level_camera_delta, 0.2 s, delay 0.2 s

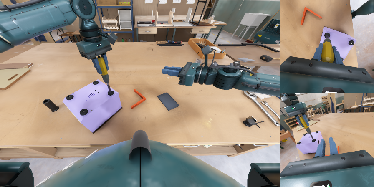R 116 230 367, -82 19 55, 56 1 83, 15. L -168 228 373, 0 100 0, -56 0 -83, 29. Base. Head 0 46. Camera 545, 0 72 69, 100 0 0

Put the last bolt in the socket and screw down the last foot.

R500500500 L499499498500500500471 B500500500 E500499
